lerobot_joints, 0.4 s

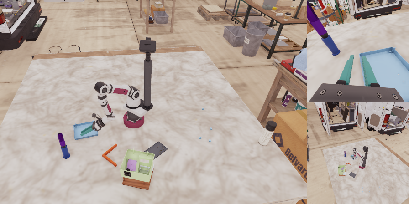R joints 12 52 144 52 -93 -129, 375 -176 66, 70 -56 -45, -70 -67 -25, 26. Camera 1042 869 1292, -65 -43 -63, -57 82 3
{"j1.pos": 11.5, "j2.pos": 51.8, "j3.pos": 143.6, "j4.pos": 52.3, "j5.pos": -92.8, "j6.pos": -128.8, "grip.pos": 32}

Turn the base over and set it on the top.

{"j1.pos": 7.7, "j2.pos": 62.0, "j3.pos": 143.1, "j4.pos": 67.3, "j5.pos": -113.1, "j6.pos": -128.1, "grip.pos": 32}
